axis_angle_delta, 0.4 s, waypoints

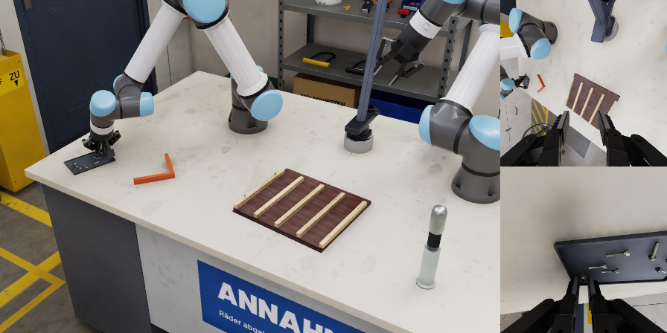R 508 -734 31, -25 -46 -85, 88 -47 0, 12. L 209 143 386, 13 -48 -87, -23 84 -50, 42. Camera 1658 630 1026, -71 -46 -54, -54 84 -2

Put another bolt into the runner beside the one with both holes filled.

right position: 0.0 0.0 -0.3; rotation: 0.29 -0.68 0.67 0.1
left position: 0.0 0.0 0.0
